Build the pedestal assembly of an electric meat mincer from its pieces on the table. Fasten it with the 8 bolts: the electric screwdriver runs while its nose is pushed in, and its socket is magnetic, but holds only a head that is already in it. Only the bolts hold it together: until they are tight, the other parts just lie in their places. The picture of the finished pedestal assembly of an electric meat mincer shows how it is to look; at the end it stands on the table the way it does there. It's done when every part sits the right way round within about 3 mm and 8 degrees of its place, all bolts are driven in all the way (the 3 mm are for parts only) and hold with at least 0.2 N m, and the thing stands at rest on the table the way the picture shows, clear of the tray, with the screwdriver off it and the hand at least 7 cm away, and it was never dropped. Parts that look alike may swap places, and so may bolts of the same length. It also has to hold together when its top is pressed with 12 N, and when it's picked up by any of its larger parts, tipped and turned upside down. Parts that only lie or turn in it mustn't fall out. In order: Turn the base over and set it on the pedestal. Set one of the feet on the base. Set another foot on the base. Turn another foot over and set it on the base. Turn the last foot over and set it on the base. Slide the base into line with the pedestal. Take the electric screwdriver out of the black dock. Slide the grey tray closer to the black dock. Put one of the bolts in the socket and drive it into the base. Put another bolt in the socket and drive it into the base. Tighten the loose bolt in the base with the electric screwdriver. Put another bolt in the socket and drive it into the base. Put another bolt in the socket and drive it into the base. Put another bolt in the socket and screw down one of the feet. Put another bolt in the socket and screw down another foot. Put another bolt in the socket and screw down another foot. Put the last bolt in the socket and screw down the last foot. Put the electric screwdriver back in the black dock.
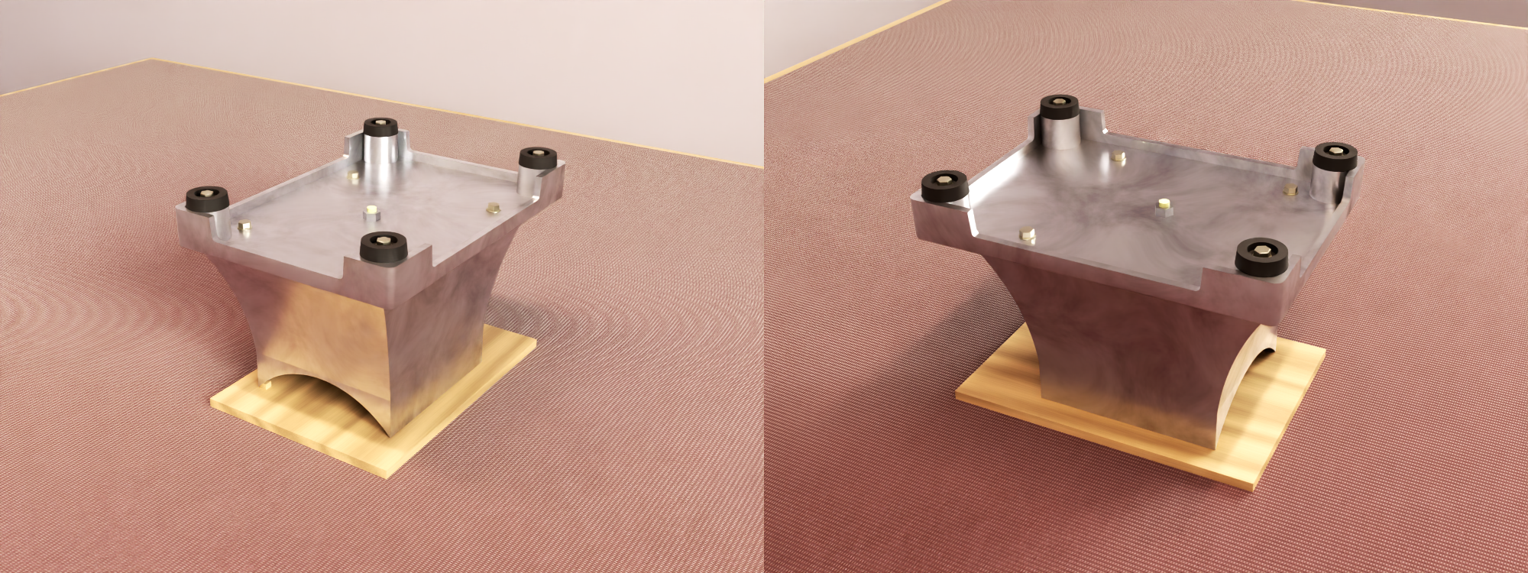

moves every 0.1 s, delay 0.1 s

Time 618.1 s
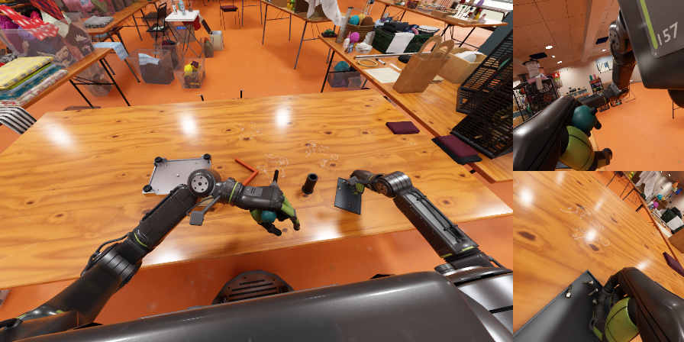C552 R599653348500600501512499599000t519541604i519555606m506545563r490543556l478542551e615600250 L517601287558571460421562495020t515477624i515429625m507456574r490463571l478467568e415614268 E492552

R499500497i502491495 Lr500494489
R499498498
R499494498 Ll499493484
R499490498 Lt499501501
R500487499
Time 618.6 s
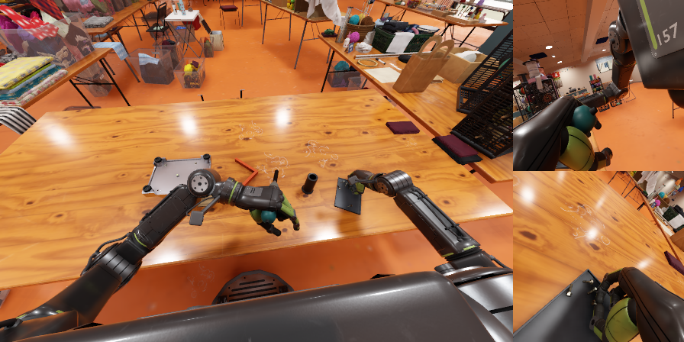C552 R598653347500600499512501599000t518541604i522554606m506545563r490543556l478542551e615599250 L516601287558571460421562495020t516478624i515429625m506456574r491463571l478467568e415614268 E492552

R500485499 Lm500500499l500492484
R500478499 Lt500499500
R500470500i499491494 Lt500499500
R496464498499498501500
R490461496499495502500 Lt500499500m501500498r499495489
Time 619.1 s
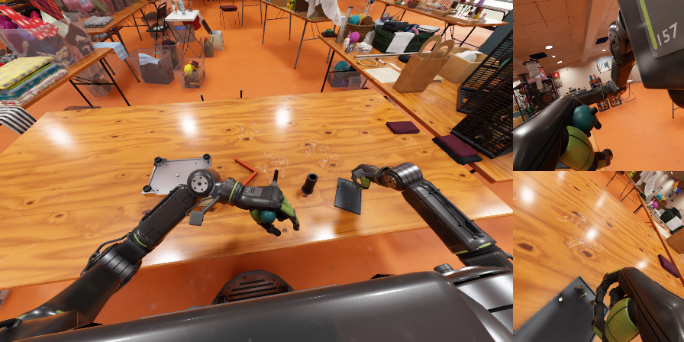C552 R599642347500600499512501599000t518541604i522554606m506545563r490543556l478542551e618595251 L516601287558571460421562495021t515478624i515429625m506456575r491463571l479467568e415614268 E492552

R483464493497490504500
R478471490496486505500
R475477490495484506500 Lt500499500
R474481490495484507500 Lm500500498
R473482491495484507500
